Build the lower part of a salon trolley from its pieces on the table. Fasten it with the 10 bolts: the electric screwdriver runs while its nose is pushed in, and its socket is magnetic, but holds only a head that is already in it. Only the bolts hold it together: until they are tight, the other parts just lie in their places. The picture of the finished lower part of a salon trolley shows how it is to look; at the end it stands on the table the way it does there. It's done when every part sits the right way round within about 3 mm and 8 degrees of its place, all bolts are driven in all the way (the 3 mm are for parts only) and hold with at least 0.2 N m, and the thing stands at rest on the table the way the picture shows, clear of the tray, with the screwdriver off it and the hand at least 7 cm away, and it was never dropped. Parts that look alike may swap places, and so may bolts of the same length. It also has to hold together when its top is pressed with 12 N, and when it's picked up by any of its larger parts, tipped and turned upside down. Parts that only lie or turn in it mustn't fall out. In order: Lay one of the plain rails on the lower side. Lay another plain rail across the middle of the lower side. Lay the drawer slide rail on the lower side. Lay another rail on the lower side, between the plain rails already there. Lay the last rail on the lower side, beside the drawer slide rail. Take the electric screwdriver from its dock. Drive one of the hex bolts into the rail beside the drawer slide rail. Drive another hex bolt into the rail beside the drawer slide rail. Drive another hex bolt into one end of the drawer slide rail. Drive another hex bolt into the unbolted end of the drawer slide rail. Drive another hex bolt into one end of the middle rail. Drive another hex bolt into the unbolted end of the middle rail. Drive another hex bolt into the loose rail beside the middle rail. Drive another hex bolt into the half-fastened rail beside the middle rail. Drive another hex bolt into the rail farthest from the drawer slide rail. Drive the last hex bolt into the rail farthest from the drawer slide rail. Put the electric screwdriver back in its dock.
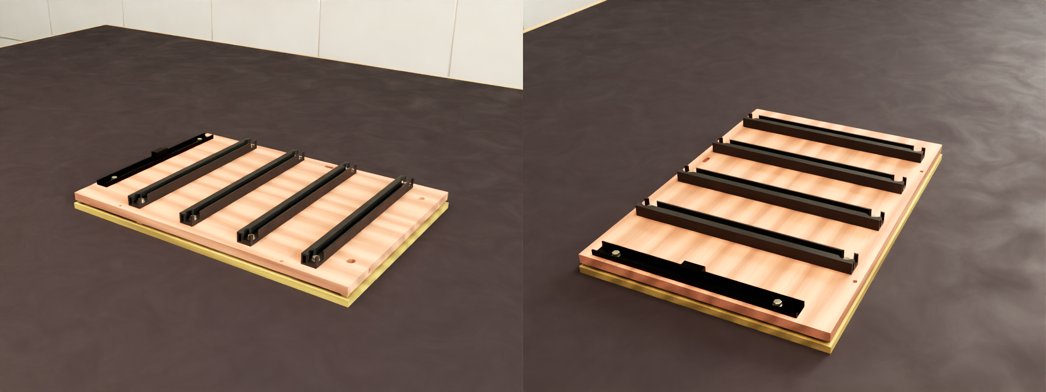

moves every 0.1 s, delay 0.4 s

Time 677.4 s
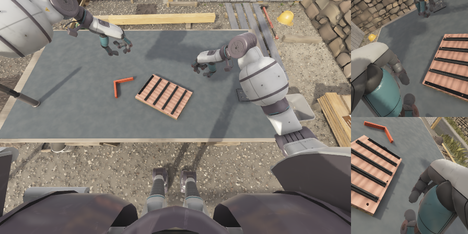C568 R538639374497600502415496552006t524539633i527577636m509554593e620620271 L431615386500600500406500465010t524464634i526420635m508446593e347551285 E500568

hold
hold
hold
hold
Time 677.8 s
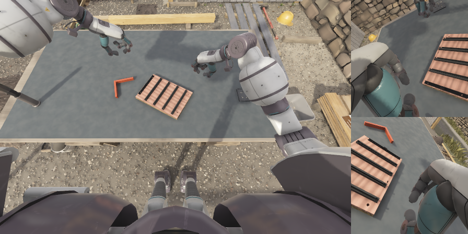C568 R538639374497600502415496552006t524539633i527577636m509554593e621620271 L431615386500600500406500465010t524464634i526420635m508446593e348551285 E500568

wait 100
Lt509494502i500497500m500499503
Lt538478501i502490498m499496513
Lt556457490i505485497m498478530
Lt550441473i505484496m498460537
Lt523440463i504488496m499456528
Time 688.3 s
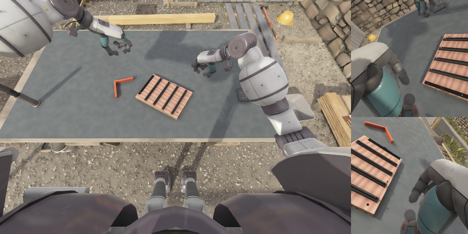C568 R538639374497600503415496552006t524539633i527577636m509554593e621620272 L431615386500600500406500465010t525463634i526420635m508445593e348551285 E500568

Lt505461471i503494498m500473510
Lt496481486i502498499m501486504
Lt495493496
Lt495497501
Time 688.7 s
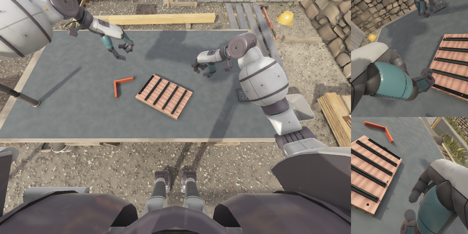C568 R538639374497600503415496552006t524539633i527577636m509554593e621620272 L431615386500600500406500465000t588413619i531403631m506416630e348551285 E500568

Lt497498500
hold
hold
hold
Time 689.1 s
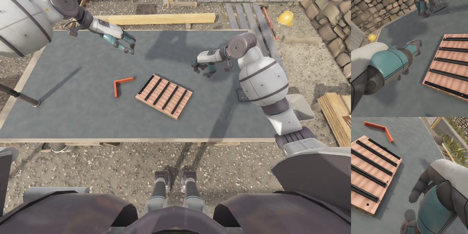C568 R538639374497600503415496552006t524539633i527577636m509554593e621620272 L431615386500600500406500465000t585384598i533400630m507395638e348551285 E500568

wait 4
R502500500t500503500i500496500 L497500499500499499500
R505500499t500501499i500499499 L492499497500498498500
R510500499499501500500t500503499i500497499m500500498 L482498494500495495500
R516500499499502500500t500505498i500496498m500499496 L471496491499492491500
R521500498499503501500 L462495487499490488500
R524501498499504501500i500497499m500500496 L457493485499488486500
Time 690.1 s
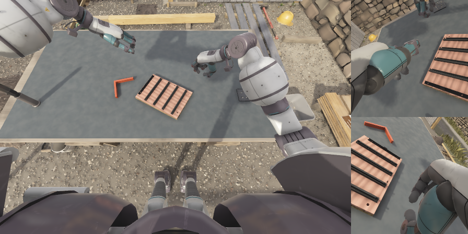C568 R539639374497600502415496552004t524540633i527575636m509554593e621619271 L430615386501600500407501464000t583382598i533400630m507395638e347551283 E500568

R527502498498504500500t500502500i500498500m500500496 L455494483499487486500
R528502497498503500500t500502500i500498500m500500496 L455495482499487486500
R529502497498503501500i500498500m500500496 L455497483498487485500
R528503497498503501500t500498502i500503502m500501507 L455498483498487485500
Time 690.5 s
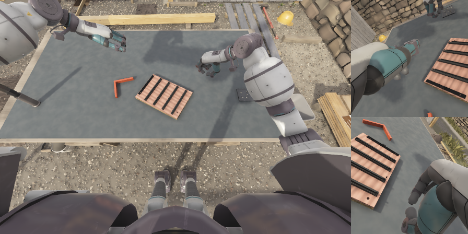C568 R546639373496600501416496555000t524545631i527572634m509553589e626618267 L418613381514599500413512453000t583382598i533400630m507395638e339550268 E500568

R528504497499503500500 L454499483499487486500
R527504497499503500500 L456499482499487486500
R526505496498504500500 L456499482498487485500
R526505497498504500500m500500501e508497488 L455499483499487485500
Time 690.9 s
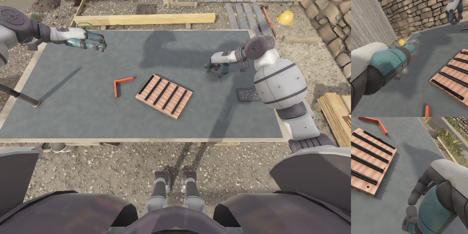C568 R558640372495600499419497559000t524546631i527569634m509554584e632615262 L400611374535594503428529437000t583382598i533400630m507395638e333545251 E500568

R527506497498503501500 L453500484499487485500
R528505497498503501500 L453501483498487485500
R528506497499503500500 L453501482498487486500
R527508496499503500500 L454501481499487486500
